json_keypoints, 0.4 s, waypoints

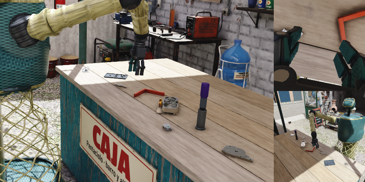R 688 -72 119, -9 0 -100, 15 -99 -2, 76. Base. Camera -11 -1999 643, 33 89 -30, 94 -33 6
{"arm": {"points": [699.1, -72.4, 238.7, 681.0, -24.6, 120.0, 695.3, -119.5, 118.4]}, "base": [0.0, 0.0, 0.000]}

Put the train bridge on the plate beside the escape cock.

{"arm": {"points": [667.2, -13.1, 236.5, 634.3, 24.7, 117.4, 687.6, -55.1, 116.0]}}
